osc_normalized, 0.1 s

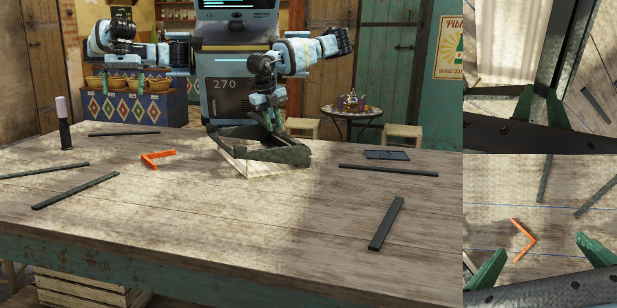R 484 -367 256, 26 -1 -97, 0 -100 0, 110. L 531 144 151, -9 23 -97, -35 90 25, 22. Base. Camera 1866 85 498, -95 -6 -32, -6 100 -1

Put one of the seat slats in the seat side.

[0.000, 0.000, 0.000, 0.000, 0.000, 0.000, -1.00, 0.000, 0.000, 0.000, 0.000, 0.000, 0.000, 1.00, -0.003, 0.026, 0.025]
